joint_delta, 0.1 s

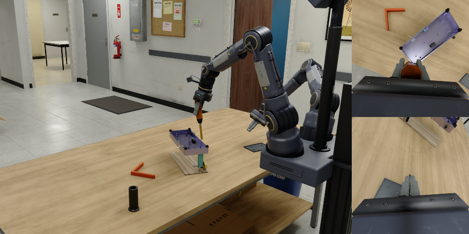R joints 42 55 20 88 19 44 26, 512 -238 124, 19 73 -66, 90 13 41, 2. L joints -24 18 -26 104 -25 45 32, 489 260 331, 27 9 -96, 33 -94 0, 29. Torso joints 595. Base. Camera -645 1482 793, 70 -66 -28, -69 -73 1

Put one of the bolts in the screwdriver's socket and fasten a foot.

R519512516489532528515501 L466519528493503504511471
